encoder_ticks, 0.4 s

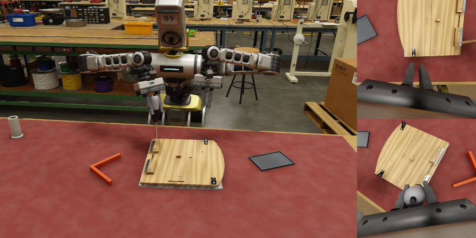R joints 103 25 -84 97 -89 77 -151, 481 -3 179, 30 31 -90, 71 -71 0, 33. L joints 111 54 -86 119 -79 96 -123, 394 190 180, 21 -3 -98, -17 -98 0, 14. Torso joints 254. Base. Camera 1506 226 628, -90 -12 -42, -14 99 0
3222,2337,1094,3153,1038,2930,330,33,3306,2659,1075,3404,1147,3135,643,14,254,0,0,2048

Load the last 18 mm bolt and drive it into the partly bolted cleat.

3217,2338,1091,3158,1033,2926,333,23,3306,2659,1075,3404,1147,3135,643,14,254,0,0,2048
